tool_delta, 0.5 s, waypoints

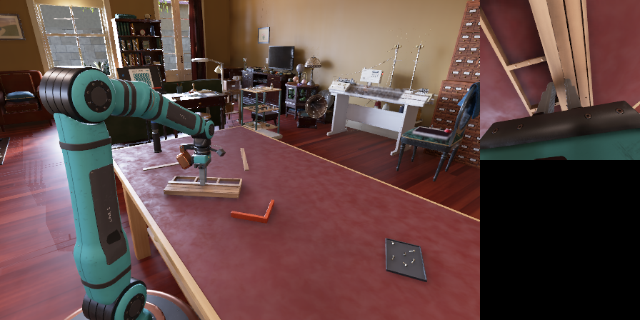R -157 539 1066, -1 99 -14, -11 -14 -98, 20. Base. Camera 578, 0 38 92, 100 0 0

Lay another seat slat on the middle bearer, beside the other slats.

R501498504500499502515
